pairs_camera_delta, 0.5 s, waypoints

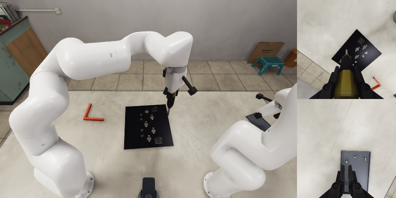R 689 100 888, -10 48 87, 92 -29 26, 8. L 114 -27 684, 1 66 75, -71 53 -46, 33. Camera 806, 0 -66 -75

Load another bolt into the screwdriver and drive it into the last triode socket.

R: position x=-8 y=+6 z=+40 rotation rx=+0.0 ry=+3.5 rz=+3.5 grip=+1 | L: position x=+0 y=-1 z=-1 grip=-33
